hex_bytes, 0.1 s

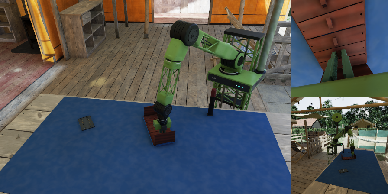R 81 1082 1125, 0 100 0, 97 0 22, 14. Base. Camera 1097, -2 56 83, 100 3 0

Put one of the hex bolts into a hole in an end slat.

8027F87BC800800800DDF800800800
